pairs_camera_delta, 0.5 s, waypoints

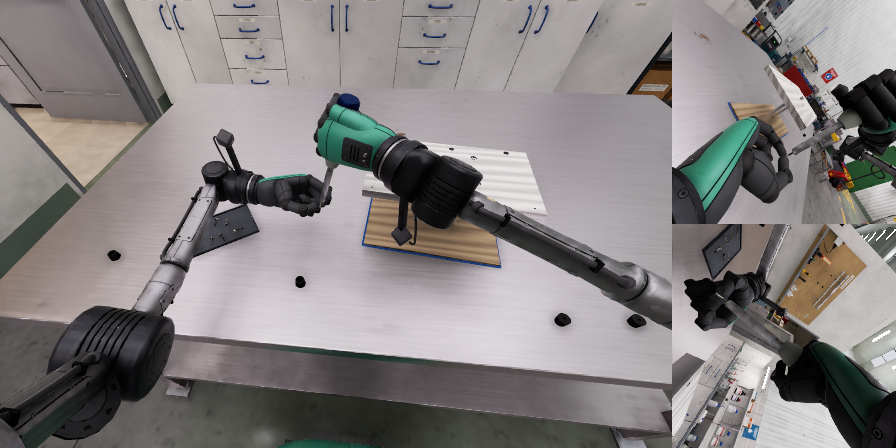R 6 -165 455, -5 -71 70, -100 -2 -9, 0, tips 35 64 102, 20 38 67, 5 37 67, -9 33 63, -22 31 60. L -25 -25 519, 65 58 -49, -75 41 -52, 0, tips 17 -40 105, 19 -55 107, 6 -45 63, -10 -43 56, -22 -41 51. Base. Head 6 39. Camera 490, -2 -66 -75

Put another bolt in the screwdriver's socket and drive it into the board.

R: position x=+1 y=-4 z=-3 rotation rx=-0.8 ry=+0.9 rz=-0.1 thumb thumb_x=-1 thumb_y=+1 thumb_z=-1 index index_x=+1 index_y=+7 index_z=-10 middle middle_x=+0 middle_y=+8 middle_z=-7 ring ring_x=-1 ring_y=+10 ring_z=-9 little little_x=-1 little_y=+10 little_z=-12 | L: position x=+0 y=+0 z=+0 grip=+4 thumb thumb_x=+0 thumb_y=+6 thumb_z=+0 index index_x=-1 index_y=-6 index_z=+1 middle middle_x=+0 middle_y=+1 middle_z=+6 ring ring_x=+0 ring_y=+2 ring_z=+8 little little_x=+0 little_y=+1 little_z=+6 | base forward=+0 left=+0 turn_left=+0.0 | head pan=+0.1 tilt=+0.0
